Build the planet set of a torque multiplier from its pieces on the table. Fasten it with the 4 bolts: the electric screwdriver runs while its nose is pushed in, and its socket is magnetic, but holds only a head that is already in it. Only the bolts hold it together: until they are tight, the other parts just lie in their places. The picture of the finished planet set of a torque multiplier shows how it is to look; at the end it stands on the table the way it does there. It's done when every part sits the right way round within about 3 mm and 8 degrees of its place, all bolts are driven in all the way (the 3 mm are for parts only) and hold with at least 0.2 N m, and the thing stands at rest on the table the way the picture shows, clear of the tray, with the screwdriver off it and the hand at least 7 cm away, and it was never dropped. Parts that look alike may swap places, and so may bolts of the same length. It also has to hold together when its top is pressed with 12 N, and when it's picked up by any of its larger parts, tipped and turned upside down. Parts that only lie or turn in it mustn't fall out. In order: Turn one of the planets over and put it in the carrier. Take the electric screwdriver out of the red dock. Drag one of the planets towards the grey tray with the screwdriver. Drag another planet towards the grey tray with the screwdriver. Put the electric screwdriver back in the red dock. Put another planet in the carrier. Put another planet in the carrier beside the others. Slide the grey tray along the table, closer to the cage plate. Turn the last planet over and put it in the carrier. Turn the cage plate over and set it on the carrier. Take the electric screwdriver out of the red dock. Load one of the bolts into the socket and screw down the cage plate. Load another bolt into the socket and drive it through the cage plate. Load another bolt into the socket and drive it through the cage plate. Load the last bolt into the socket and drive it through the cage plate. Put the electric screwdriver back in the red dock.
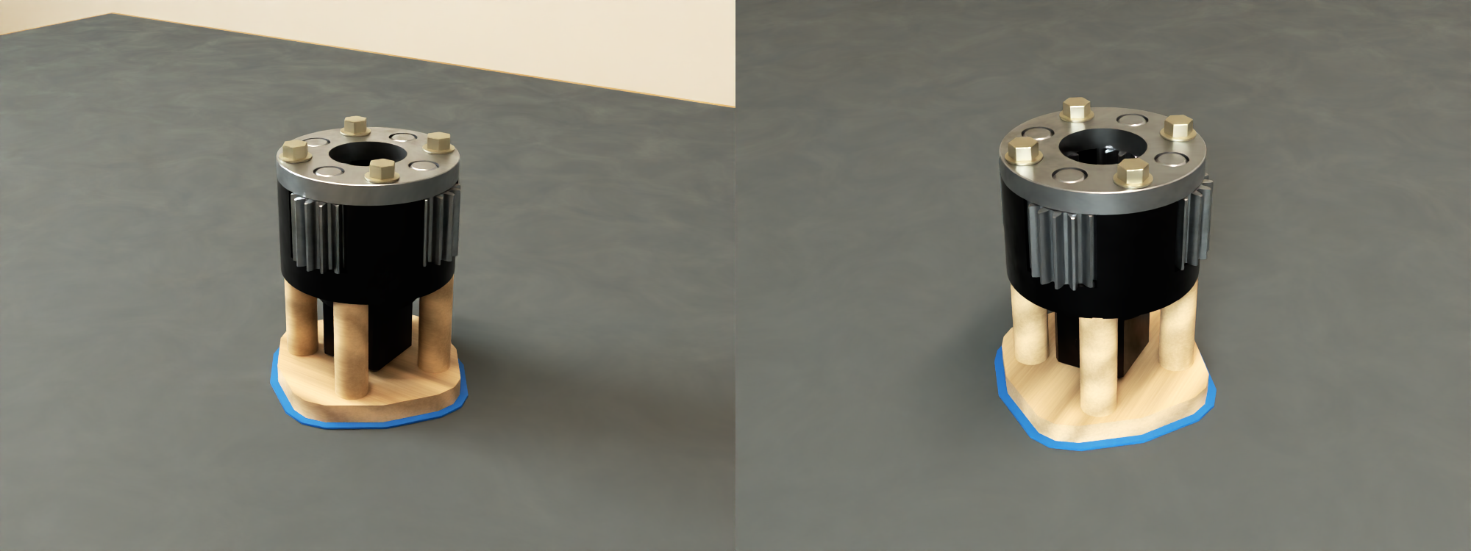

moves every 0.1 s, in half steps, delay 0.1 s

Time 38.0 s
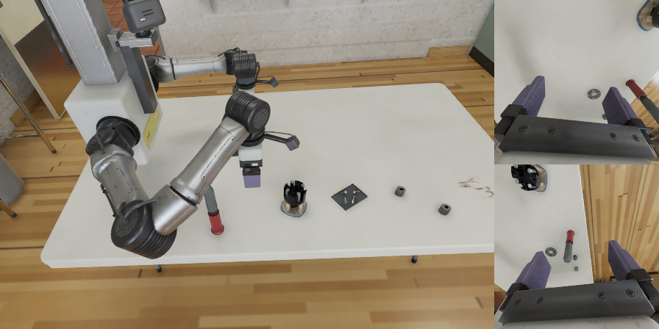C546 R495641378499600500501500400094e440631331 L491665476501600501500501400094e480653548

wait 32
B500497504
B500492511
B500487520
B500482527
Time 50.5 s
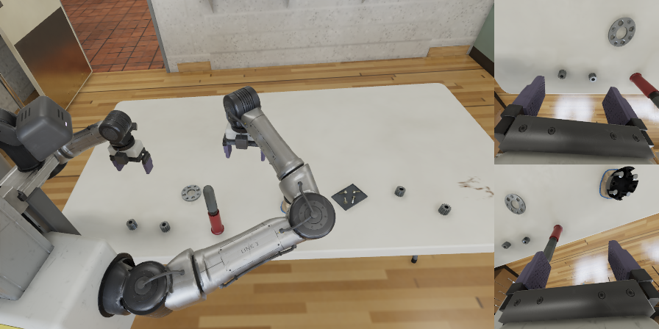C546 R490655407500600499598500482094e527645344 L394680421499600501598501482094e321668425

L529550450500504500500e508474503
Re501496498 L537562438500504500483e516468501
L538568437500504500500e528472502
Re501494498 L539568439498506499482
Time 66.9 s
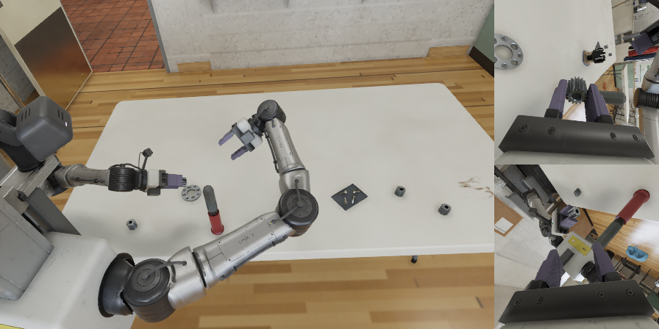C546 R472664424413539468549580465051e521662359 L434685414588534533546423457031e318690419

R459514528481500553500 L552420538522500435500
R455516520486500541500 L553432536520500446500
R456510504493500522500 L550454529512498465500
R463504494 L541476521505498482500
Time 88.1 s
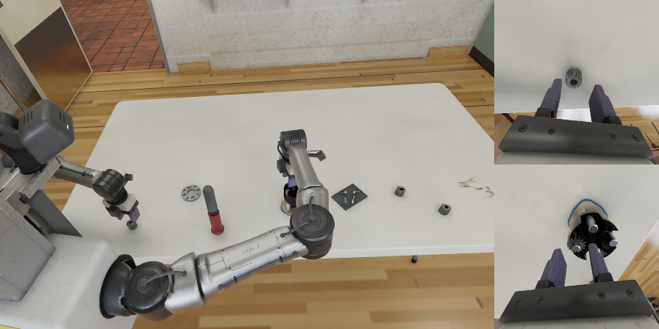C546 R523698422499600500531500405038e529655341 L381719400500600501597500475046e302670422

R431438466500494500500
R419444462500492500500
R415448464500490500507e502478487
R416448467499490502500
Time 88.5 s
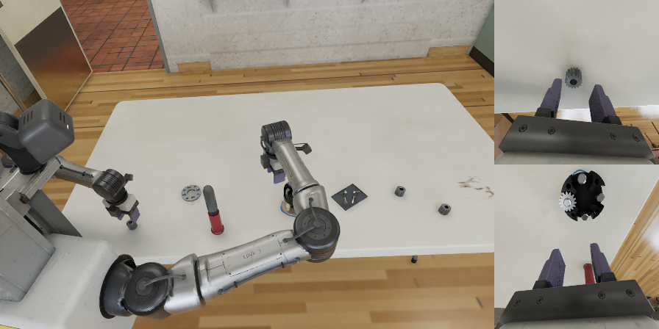C546 R506686414499600501537501407047e530651336 L380719400500600501597500475046e302670422

R415450464499490502500
R415456462499490502500
R410456461499490502505
R408458462497490501500
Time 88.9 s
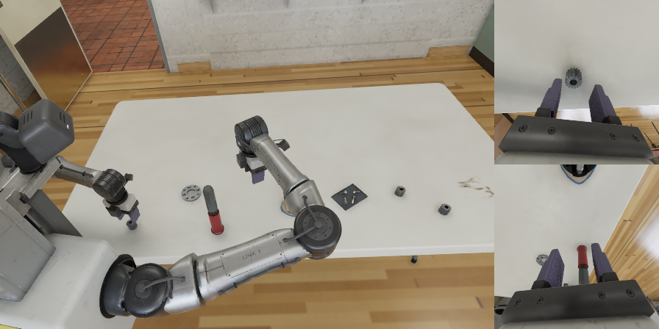C546 R490677406499600501543501410052e530647336 L380719400500600501597500475046e302670422

R408458462499490502500e489470519
R408458462499490502500
R412460462499492502504
R414466466500492500500
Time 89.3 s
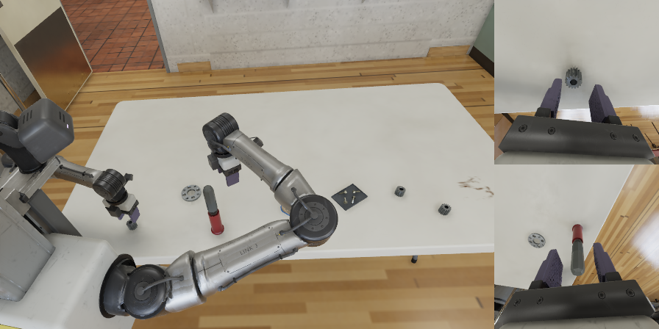C546 R471668398499600500549501413056e527641341 L380719400500600501597500475046e302669422

R429482473
R452504482499498502500
R473516489
hold
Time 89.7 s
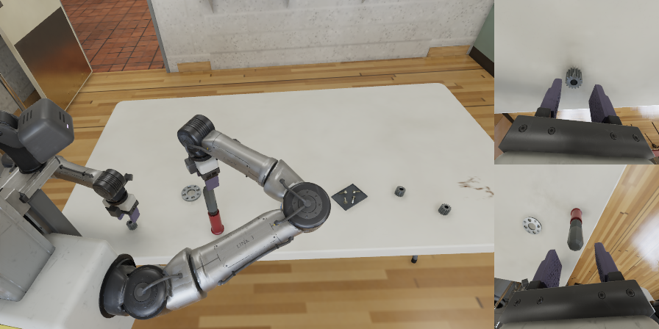C546 R460667393499600500551501414056e525639346 L380719400500600501597500475046e302669422

hold
hold
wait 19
R500502500
R499518502500490500500
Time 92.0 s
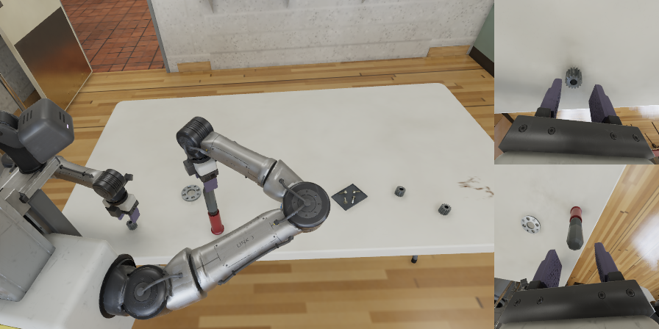C546 R460667393499600500551501414056e525639346 L380719400500600501597500475046e302669422

R498538503500480500500e502512501
R496550502500482500500
R498550499
R500550500
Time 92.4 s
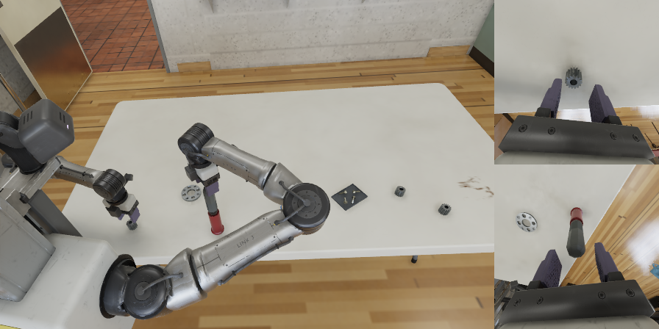C546 R459676394499600500560501420056e525642346 L380719400500600501597500475046e302670422

R499550502
R499548502
R498542499
R500528500
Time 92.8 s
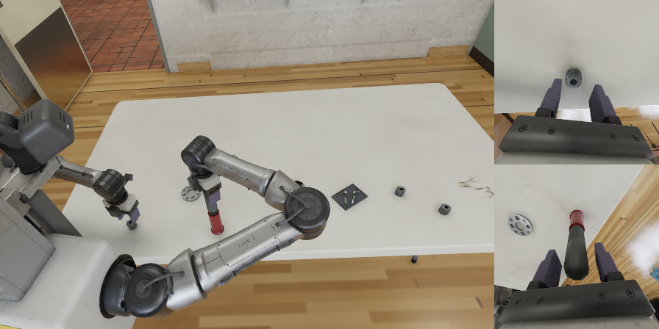C546 R459687394499600500560501420056e526647347 L380719400500600501597500475046e302670422

hold
hold
R500498500500500500460
R500500500500500500460
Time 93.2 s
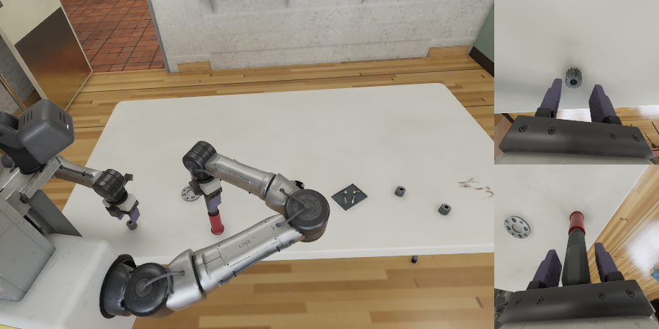C546 R459689394499600500560500420056e526648347 L380719400500600501597500475046e302670422

R500500500500500500460
hold
hold
R500500500500500500462
hold
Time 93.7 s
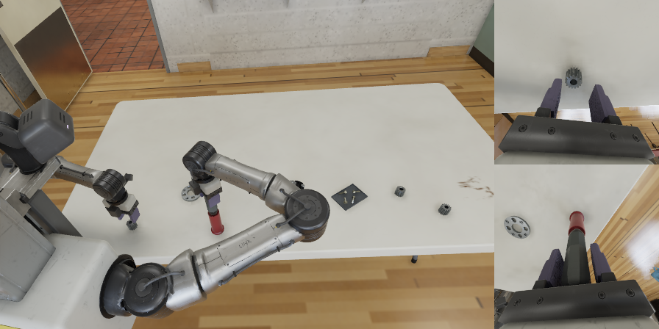C546 R459689394499600500560500420032e526648347 L380719400500600501597500475046e302670422

hold
hold
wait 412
R498494499
R497470501
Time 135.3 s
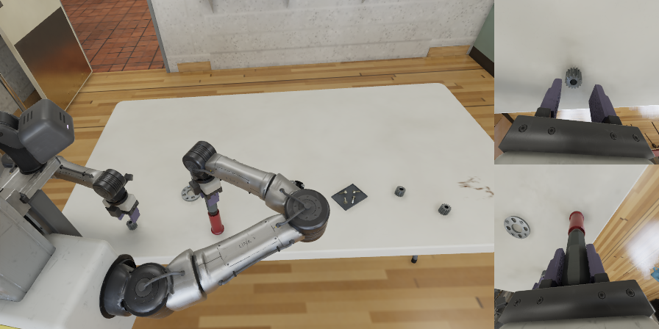C546 R459688393499600500560500420032e526648347 L380719400500600501597500475046e302670422

R496444499e494470501
R497424501
R500416500
R503412499
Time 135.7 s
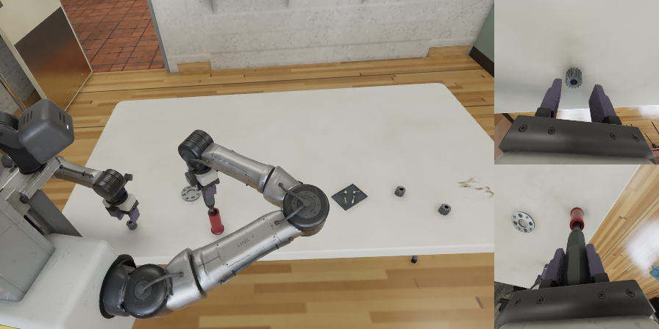C546 R458674393499600500560501420032e525641347 L380719400500600501597500475046e302670422

R504414501499500502500
R499420502496502509500e492468497
R491432503490506522500
R477456506482514541500
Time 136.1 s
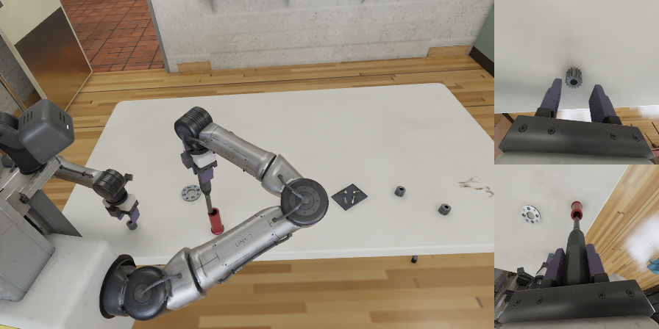C546 R457656394487599494557503418032e523635347 L380719400500600501597500475046e302670422

R467478509476520556500
R468484512473526561500
R474478516473528561500e515530486
R483472525473530561500
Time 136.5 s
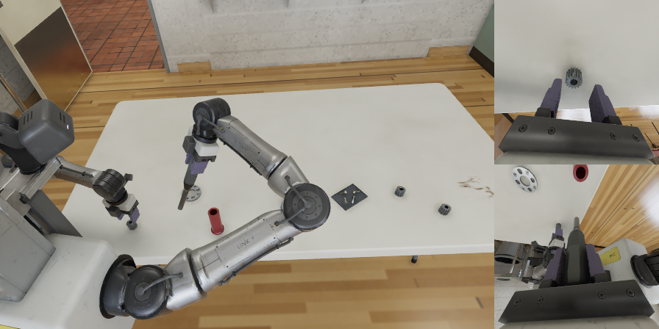C546 R451651397443580483538507408032e525641345 L380719400500600501597500475046e302669422

R490468532473534561500
R499464538474536560500
R510458543474536560500
R524456550472538559500
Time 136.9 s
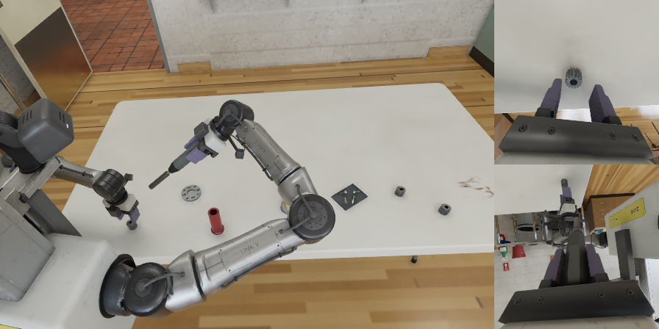C546 R451644404414549488514500401032e528648342 L380719400500600501597500475046e302669422

R537456559472540556500e509522480
R548458564473540554500
R560462565473542554500
R573470564471542553500
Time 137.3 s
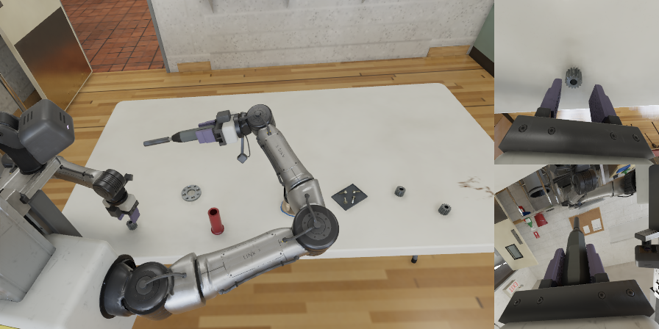C546 R463634419401505514485476404032e530653338 L380719400500600501597500474046e302670422

R583476563471542553500
R591484562474540550500
R594490557474538545500
R598494552475536544500e505512479
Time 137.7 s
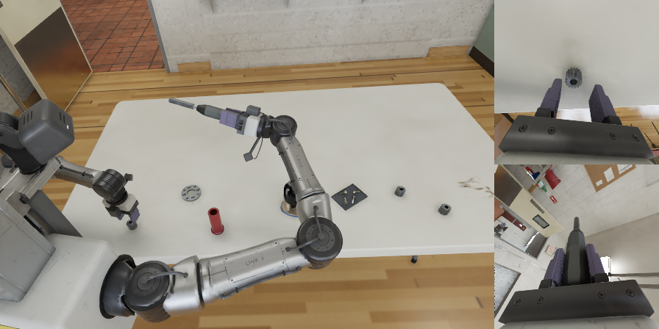C546 R481632431411479540473452416032e531659333 L380719400500600501597500475046e302670422

R600500548476536542500
R604506539477534540500
R608514532477532538500
R607520527478532536500
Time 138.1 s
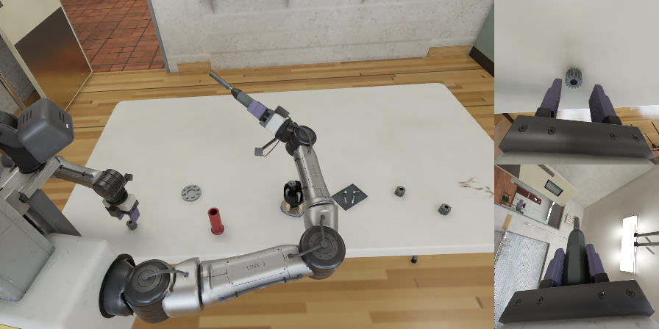C546 R503633440433466566472430435032e532661329 L380719400500600501597500475046e302669422

R609526525480532537500
R607530520481530535500
R603532512481528535500e503504481
R603534502482528534500
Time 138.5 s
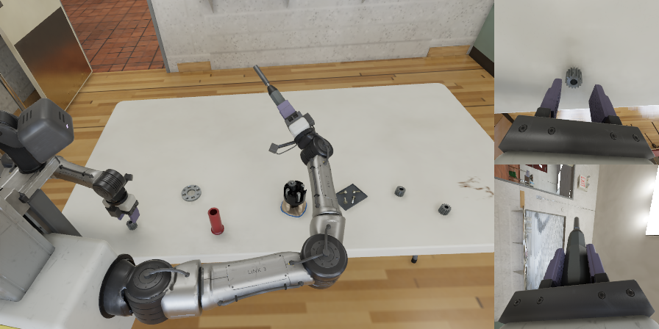C546 R530641444464464586481412455032e533663325 L380719400500600501597500475046e302670422

R604536496480528533500
R600538491481528531500
R598542487483528532500
R599544482485526533500
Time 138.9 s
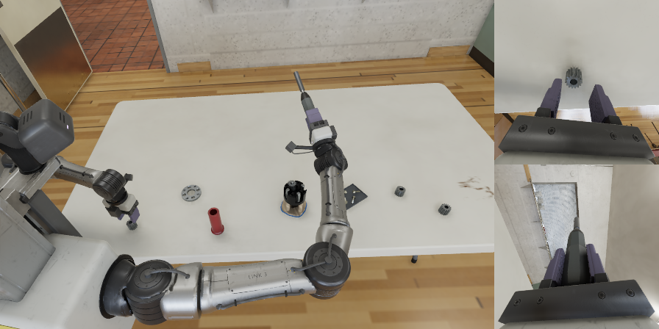C546 R552651442492472596496404471032e534664320 L380719400500600501597500474046e302670422

R596544476485526533500
R592546471484526530500
R586550466484526530500
R588554463486526532500
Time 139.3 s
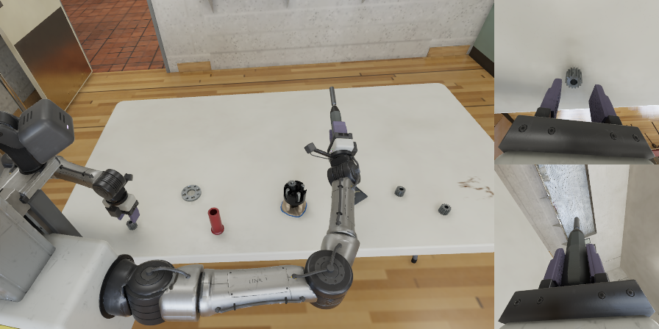C546 R569661436513483598513403482032e534665315 L380719400500600501597500475046e302670422

R589556461486526532500
R590556457488526533500
R587554453488526533500
R583556445488526533500
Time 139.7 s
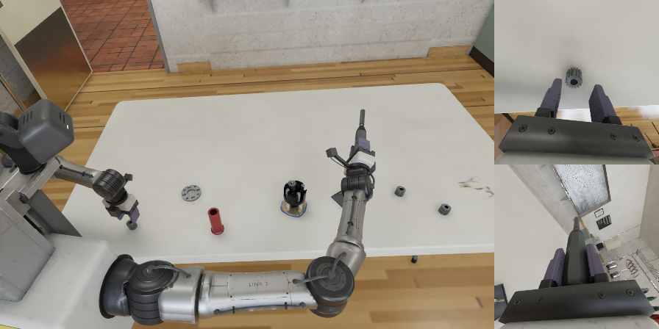C546 R588673427535500594534407488032e534666312 L380719400500600501597500475046e302670422

R575556442489524531500
R559550448492520526500
R545536458493516522500e500488493
R538530465494514520500
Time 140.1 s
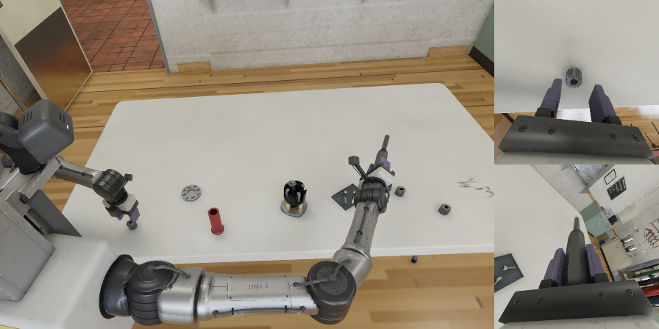C546 R601685415547516587551415489032e534664309 L380719400500600501597500475046e302669422

R539528461495516518500
R539538454494516523500
R540540445493518524500e500492490 Le502502501
R542540439494518527500
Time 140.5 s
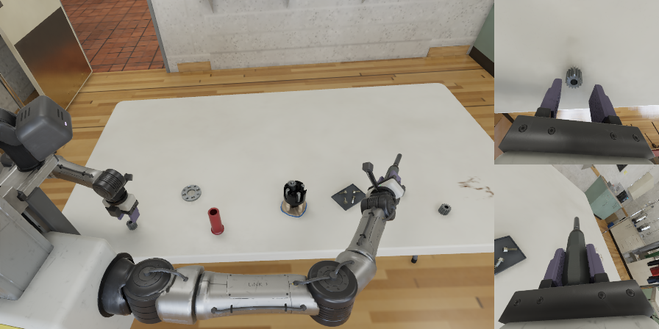C546 R609694405555530578563424485032e534661308 L380720400500600501597501475046e302669422

R544546428493522532500
R535540437496518527500
R521544461496512517500
R511530483499508509500
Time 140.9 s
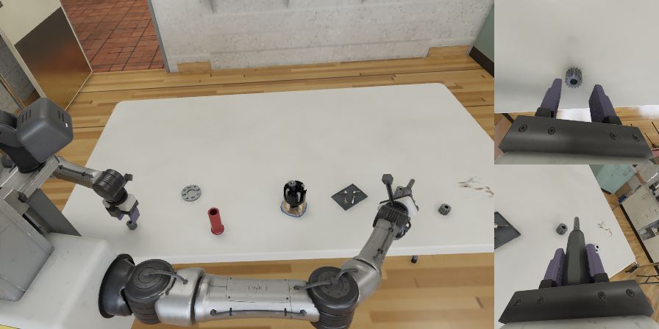C546 R616703393557543570574435479032e534662305 L380719400500600501597500474046e302670422

R505510496
hold
hold
hold
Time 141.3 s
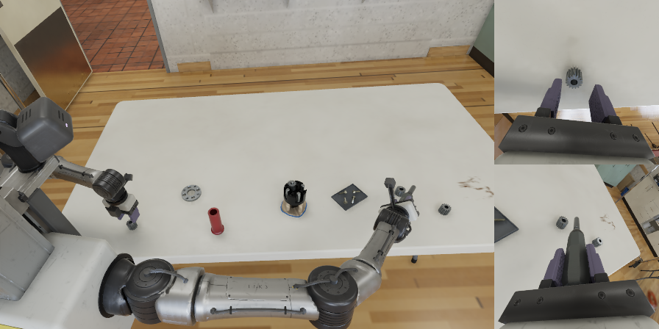C546 R616704393558543569574436478032e534663305 L380719400500600501597500475046e302670422

hold
R500498500501500498500
hold
hold
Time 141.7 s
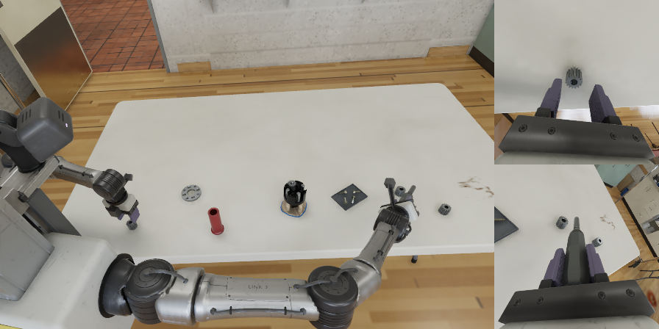C546 R616704393558543569574436478032e534663305 L380719400500600501597500475046e302670422

hold
hold
R503502499
R506518499
R507532497
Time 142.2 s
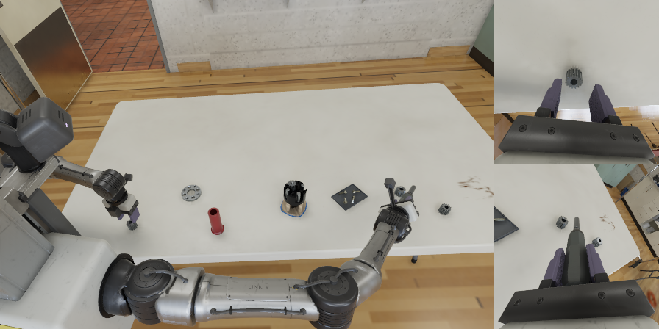C546 R616706393558543569574436478032e534663306 L380719400500600501597500475046e302670422

R505530496
R503524495
R502520497
R501516498
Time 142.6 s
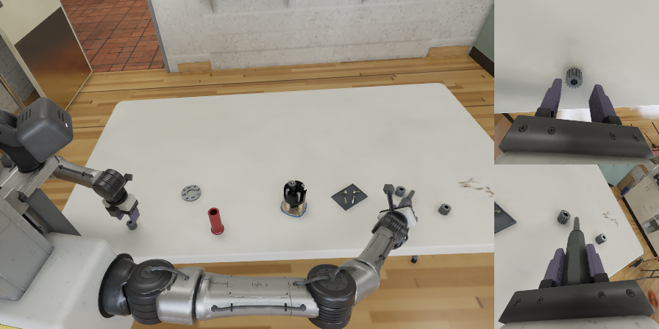C546 R617712392558543569573436478032e534665308 L380719400500600501597500475046e302670422

R502508501
R501500503
R494496505
R490496508
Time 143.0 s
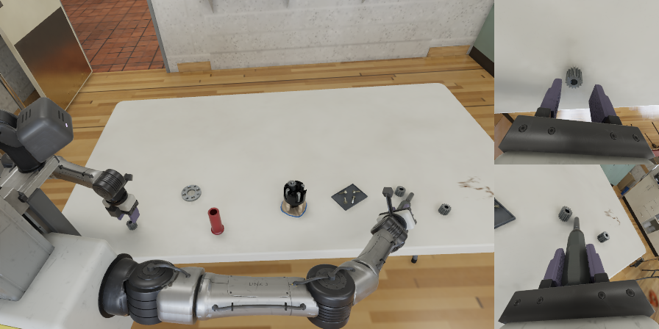C546 R616714392558543569574436478032e534666308 L380719400500600501597500475046e302670422

R489498512e501484506
R488498514501500498500
R487496515
R489500509
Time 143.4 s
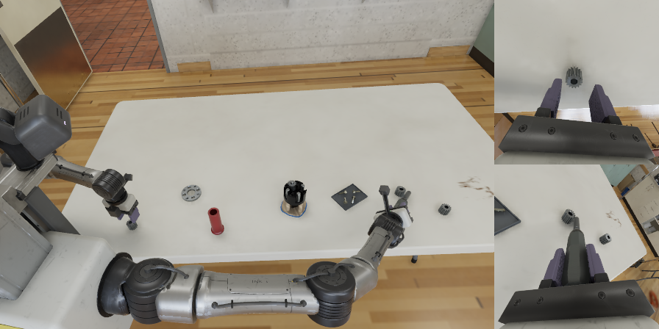C546 R614714395558543570573436478032e534664309 L380719400500600501597500475046e302669422

R486496510e501502496 Le502504501
R485496512
R487496508e500516486
R476492518
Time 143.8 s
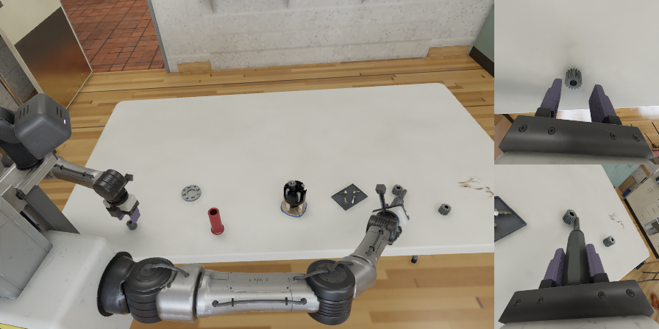C546 R612713397557543570574436479032e534664309 L380719400500600501597500474046e302670421

R464498531
R453494541
R458496541
R456498540
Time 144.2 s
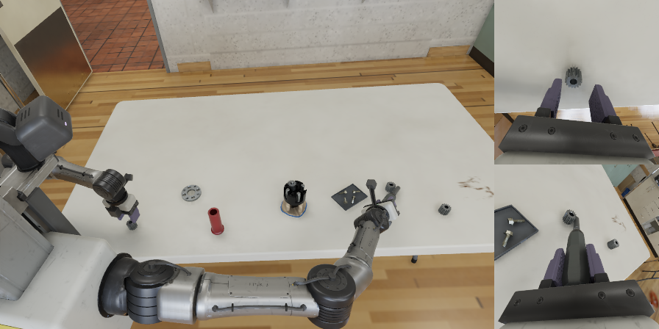C546 R604714404558543569573435478032e534666308 L380719400500600501597500475046e302670422

R456498540
R453498538
R453496538
R454496539
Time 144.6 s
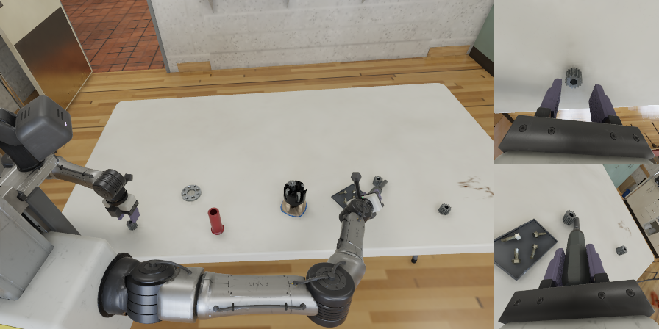C546 R595714411558543569573435478032e534668310 L380719400500600501597500475046e302670422

R457496538502496501500
R456498540
R455498542502494501500e500504522
R459498542502486501500
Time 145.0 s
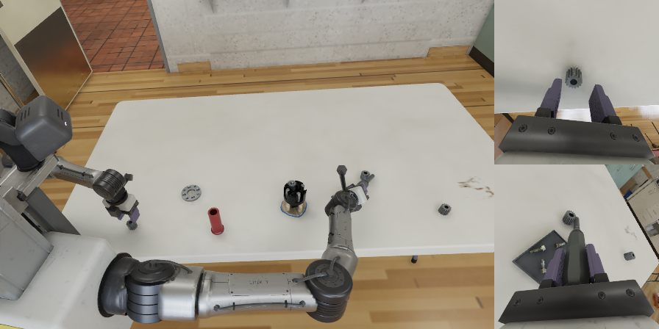C546 R585713419558543570573436478032e534669314 L380719400500600501597500475046e302670422

R469496539501476498500
R476498532501470498500
R480498525500466500500
R481498521500468500500
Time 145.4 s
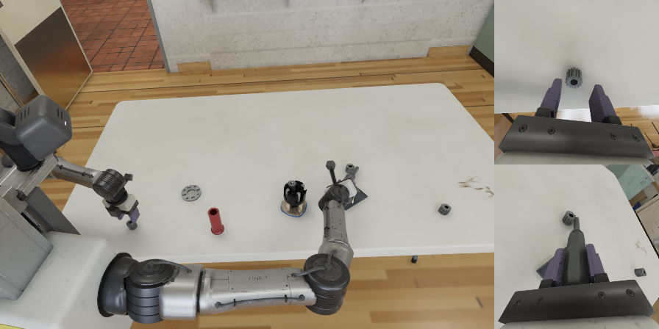C546 R578714427543543579576436493032e533669317 L380719400500600501597500474046e302670422

R485494519501474498500
R497480512501484498500
R512460503
R517446497
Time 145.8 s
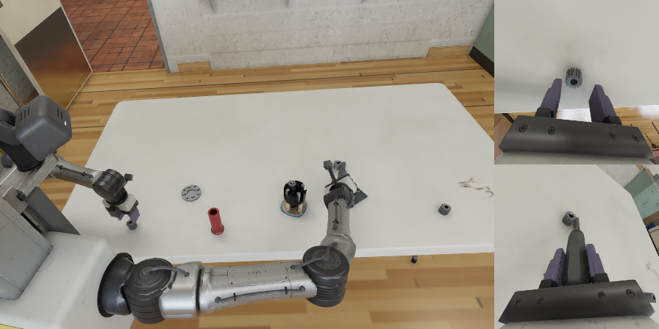C546 R576710430530543585576436505032e534662319 L380719400500600501597500475046e302670422

R512440496
R506456499
R502480501503500499500
hold
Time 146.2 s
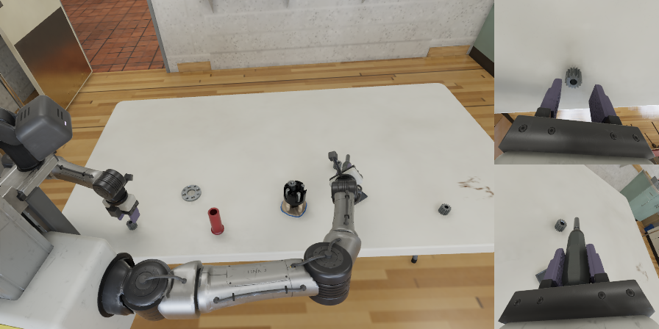C546 R578701429530543585576436505032e534659317 L380719400500600501597500475046e302670422

hold
hold
hold
hold
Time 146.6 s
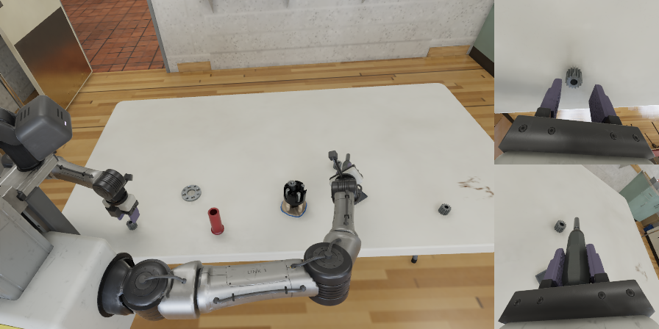C546 R578701429530542585576436505032e534659317 L380719400500600501597500475046e302670422

hold
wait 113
R503498499502502501500
R516498487503508507500
R535498470505514513500
